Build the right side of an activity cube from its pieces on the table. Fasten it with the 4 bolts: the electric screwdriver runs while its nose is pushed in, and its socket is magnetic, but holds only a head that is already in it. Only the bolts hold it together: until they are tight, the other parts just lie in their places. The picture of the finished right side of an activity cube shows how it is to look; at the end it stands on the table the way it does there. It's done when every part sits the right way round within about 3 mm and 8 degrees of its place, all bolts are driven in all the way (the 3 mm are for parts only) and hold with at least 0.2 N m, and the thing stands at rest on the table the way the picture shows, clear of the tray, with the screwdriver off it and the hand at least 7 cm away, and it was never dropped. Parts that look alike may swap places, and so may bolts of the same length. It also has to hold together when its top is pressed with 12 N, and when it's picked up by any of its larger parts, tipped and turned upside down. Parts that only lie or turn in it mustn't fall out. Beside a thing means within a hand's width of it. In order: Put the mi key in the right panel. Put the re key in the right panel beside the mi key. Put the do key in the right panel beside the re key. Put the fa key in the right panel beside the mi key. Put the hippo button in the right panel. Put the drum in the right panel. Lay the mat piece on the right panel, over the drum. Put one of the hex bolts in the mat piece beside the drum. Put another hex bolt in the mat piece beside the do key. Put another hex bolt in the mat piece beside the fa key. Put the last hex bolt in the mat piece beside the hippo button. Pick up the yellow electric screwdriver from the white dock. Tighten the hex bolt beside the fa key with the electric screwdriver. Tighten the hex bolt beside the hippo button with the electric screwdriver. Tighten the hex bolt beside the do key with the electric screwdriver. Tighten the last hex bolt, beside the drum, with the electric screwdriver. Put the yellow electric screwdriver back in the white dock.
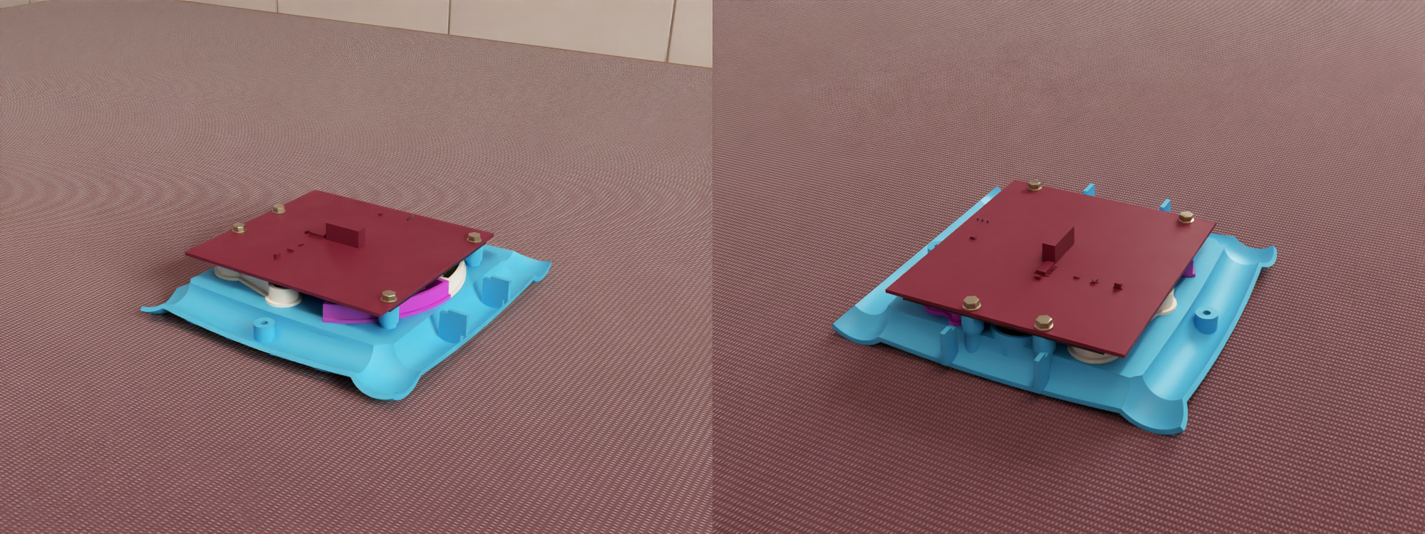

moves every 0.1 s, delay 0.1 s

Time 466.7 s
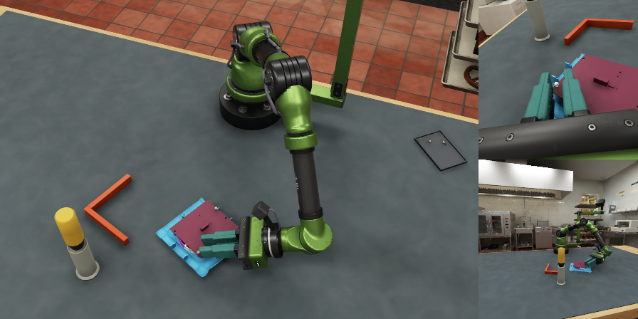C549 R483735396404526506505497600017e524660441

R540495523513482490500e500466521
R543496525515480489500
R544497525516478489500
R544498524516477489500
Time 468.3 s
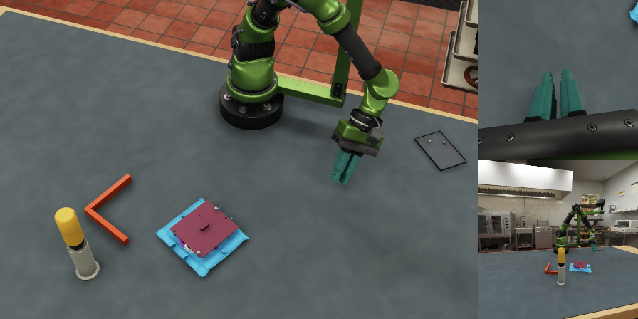C549 R559733438469584456408462491012e525627471

R545500529511471497500
R545500529511470497500
R546501529511470496500
R545503529510470496500
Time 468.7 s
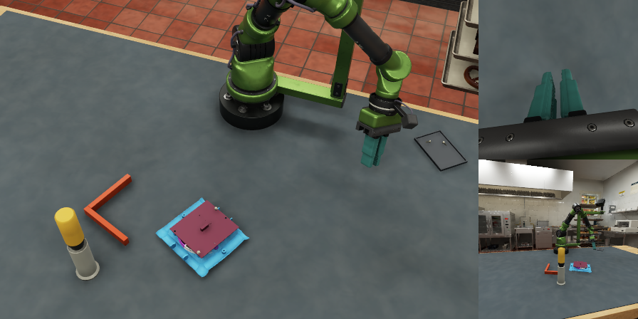C549 R579733451492592462420471447012e526628470

R543505529510470497500
R542505528509470497500
R544505528509470496500
R546504529509470495500
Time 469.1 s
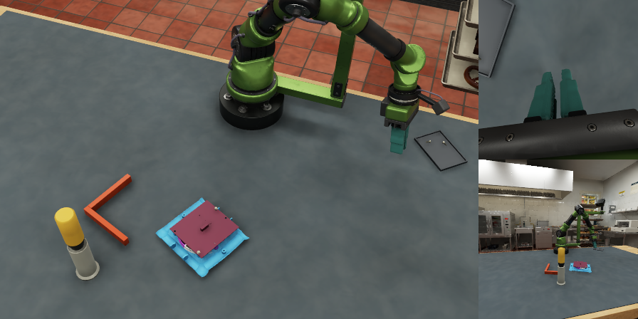C549 R598735463510597477451484414012e530633464

R541503527508472496500e516525481
R533503524506476496500
R523503518505482497500
R516502512503487498500
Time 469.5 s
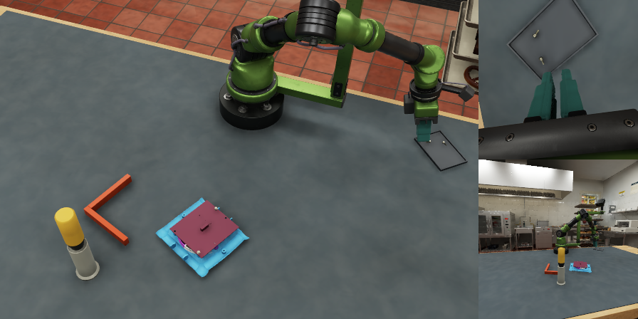C549 R615737475521598495489497401012e538643457

R509501506502493498500
R503500502
hold
R500500500500500500500
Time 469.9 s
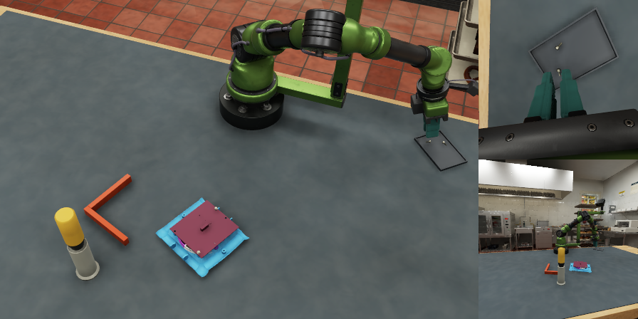C549 R619737478524597501502500400012e540647455

R500500500
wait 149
R500502500
R501504499
R504506499
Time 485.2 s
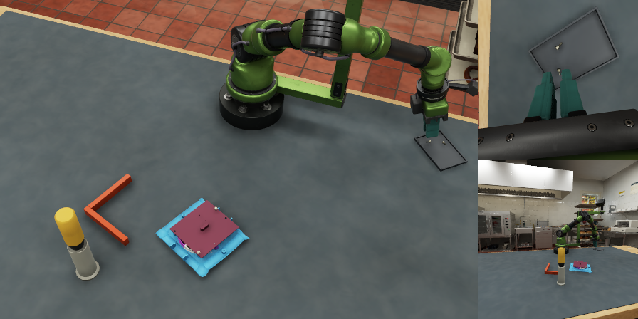C549 R619737478524597501502500400012e540647455

R507508499500501500500
R508510499
R507511499500501500500
R505511500
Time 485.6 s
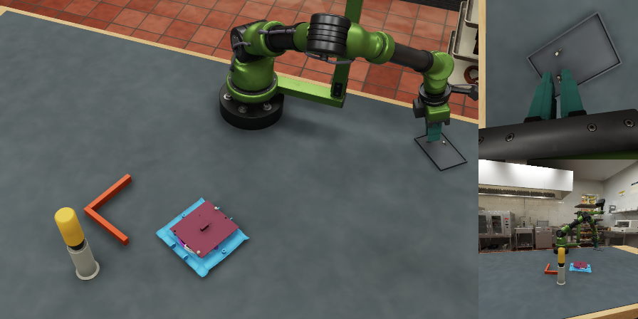C549 R622741478524597501501500400012e543649455

R504508501
R503506500
R501504500
R500502500
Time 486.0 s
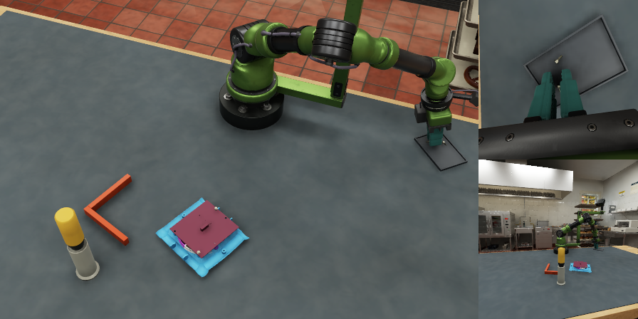C549 R623745477524597500500500400012e545651455

hold
R500500500500500500495
hold
hold
R500500500500500500504
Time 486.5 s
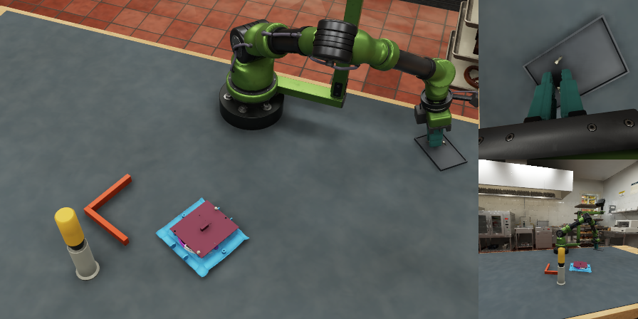C549 R623745477524597500500500400011e546652455

R500500500500500500504
hold
hold
hold
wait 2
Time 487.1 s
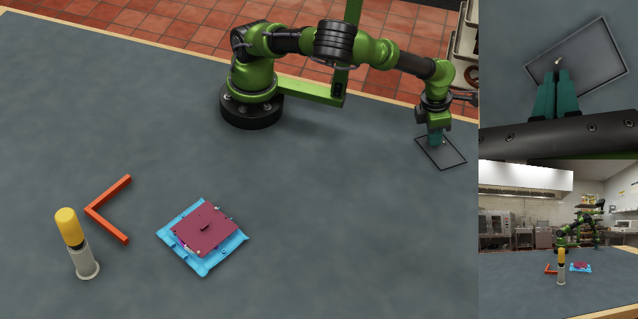C549 R623745477524597500500500400006e546652455

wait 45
R500499500
R499496500499501500500
R496492498499504501500
R490489495498508502500
R482488489497514504500
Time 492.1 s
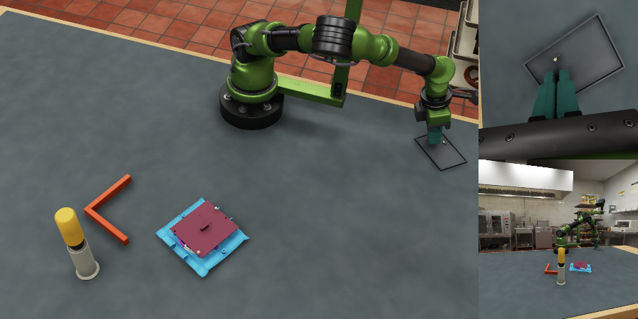C549 R622743477523597498496499400006e545650455

R473488484496521505500e487481508
R467490480495526506500
R463491479493529507500
R460493478493531508500
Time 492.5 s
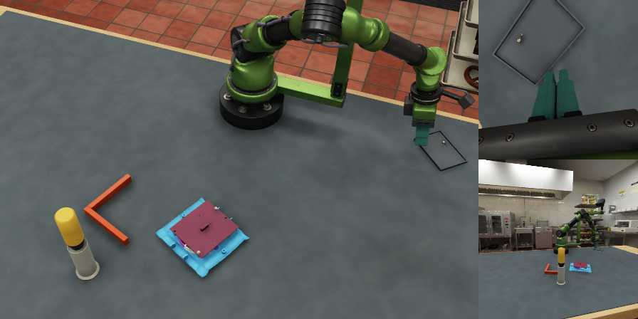C549 R610738470513598486465491407006e540642459

R459494479492532508500
R459494480492532507500
R459495483491531507500
R458496483491531507500
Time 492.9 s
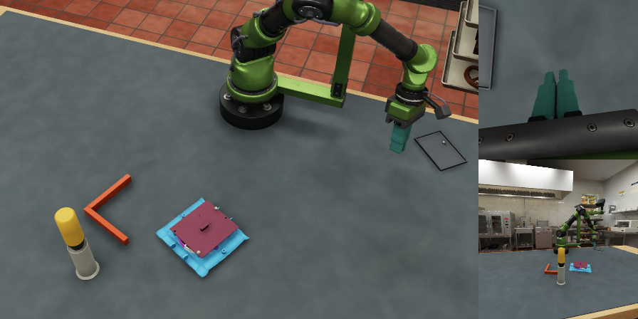C549 R593735461493596473428477435006e536634466

R458496482490531507500
R458496479489531507500e497496503
R458495479489530507500
R458494478489530507500
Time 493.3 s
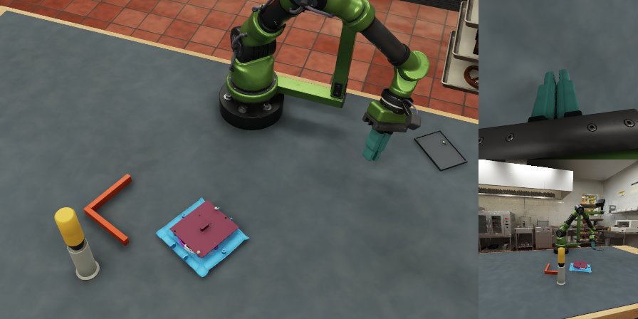C549 R575733453470590467410462478006e534631470

R460495479488529508500
R460496480487529508500
R459497481486529509500
R457497481486528509500
